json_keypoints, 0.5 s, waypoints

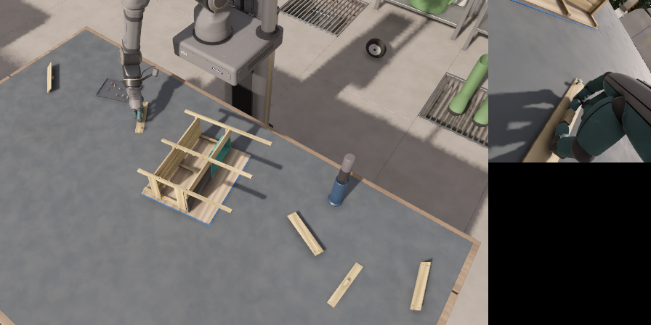R 420 -49 2, 0 0 -100, 78 63 0, 11, tips 15 23 90, 15 56 91, 5 38 53. Base. Camera 1033 854 1138, -48 -35 -81, -60 80 1
{"arm": {"points": [420.1, -49.6, 121.7, 407.9, -59.2, 1.7, 432.0, -39.7, 1.7], "thumb": [14.9, 23.1, 90.4], "index": [14.9, 55.5, 91.3], "middle": [5.4, 38.0, 52.8]}, "base": [0.0, 0.0, 0.000]}

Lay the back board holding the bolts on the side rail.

{"arm": {"points": [420.0, -49.4, 120.5, 405.8, -60.6, 0.5, 433.8, -37.9, 0.5], "thumb": [13.8, 19.2, 90.4], "index": [14.0, 59.5, 91.3], "middle": [5.4, 36.8, 61.6]}, "base": [-0.1, 0.1, 0.000]}
